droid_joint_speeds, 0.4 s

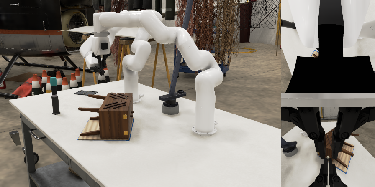R joints -8 -30 -27 157 46 88 49, 311 -270 250, 8 92 -38, 100 -9 0, 2. L joints 73 36 -13 55 7 90 148, 315 -247 308, 0 0 -100, -100 9 0, 12. Camera 1191 1366 635, -56 -78 -27, -81 58 -2

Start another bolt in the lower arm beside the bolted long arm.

[0.00, 0.00, 0.00, 0.00, 0.00, 0.00, 0.00, 1.00, 0.03, -0.18, -0.01, 0.40, -0.03, -0.21, -0.03, 0.87]
